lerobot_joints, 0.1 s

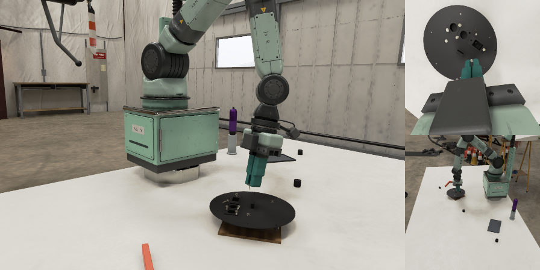R joints -7 44 1 124 -36 18 143, 373 -23 847, -3 -19 -98, -98 18 0, 6. Camera 806 -572 1091, -74 65 -19, 66 75 2
{"j1.pos": -6.5, "j2.pos": 44.1, "j3.pos": 0.7, "j4.pos": 124.2, "j5.pos": -36.4, "j6.pos": 18.3, "j7.pos": 142.8, "grip.pos": 7}

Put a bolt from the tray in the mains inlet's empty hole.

{"j1.pos": -9.3, "j2.pos": 45.9, "j3.pos": -4.5, "j4.pos": 124.4, "j5.pos": -38.4, "j6.pos": 18.1, "j7.pos": 143.9, "grip.pos": 0}
